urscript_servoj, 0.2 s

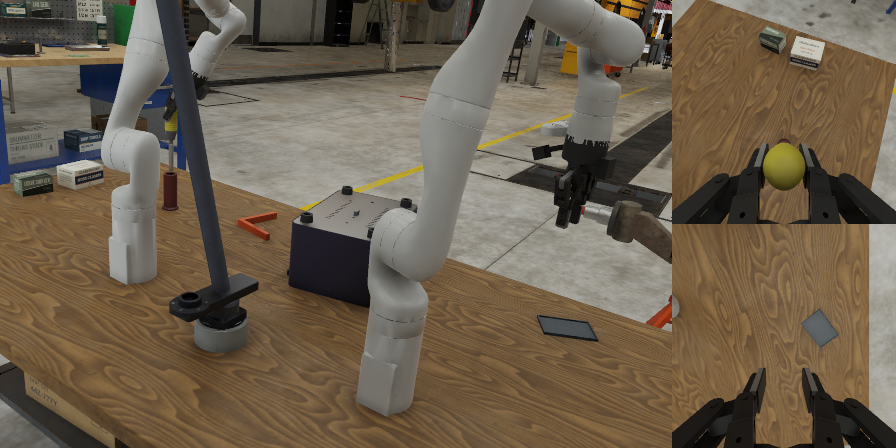R joints -22 12 1 96 0 72 102, 420 -481 291, 0 0 -100, 98 -20 0, 40. L joints -15 21 7 92 29 71 -103, 412 615 286, -20 45 -87, 91 41 0, 34. Camera -730 -706 627, 79 51 -35, 57 -82 10
servoj([-0.3874, 0.2158, 0.0133, 1.6689, -0.0012, 1.2549, 1.7761]) # right
rq_move(135) # right
servoj([-0.2603, 0.3644, 0.1165, 1.6140, 0.5018, 1.2344, -1.8027]) # left
rq_move(154) # left

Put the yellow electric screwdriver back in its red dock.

servoj([-0.3888, 0.2184, 0.0135, 1.6653, -0.0035, 1.2594, 1.7782]) # right
servoj([-0.2576, 0.3823, 0.1214, 1.6539, 0.5092, 1.1834, -1.8300]) # left
rq_move(254) # left
